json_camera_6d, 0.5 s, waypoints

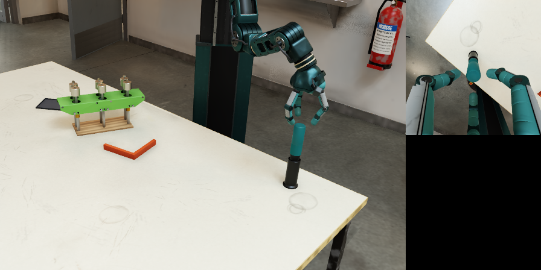R 292 -53 1372, -6 88 47, -90 -25 36, 58, tips 0 -37 153, 33 19 153, -32 19 153. Base. Camera 1572, 5 -89 -46
{"arm": {"position": [0.292, -0.053, 1.372], "rotation": [-0.429, 0.401, -0.809, -0.902, -0.247, 0.355], "gripper": 0.058, "thumb": [0.000, -0.037, 0.153], "index": [0.033, 0.019, 0.153], "middle": [-0.032, 0.019, 0.153]}, "base": [0.000, 0.000, 0.000]}

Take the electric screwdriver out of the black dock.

{"arm": {"position": [0.290, -0.030, 1.385], "rotation": [-0.437, 0.397, -0.807, -0.898, -0.243, 0.367], "gripper": 0.054, "thumb": [0.000, -0.035, 0.153], "index": [0.031, 0.018, 0.153], "middle": [-0.030, 0.018, 0.153]}, "base": [0.000, 0.000, 0.001]}
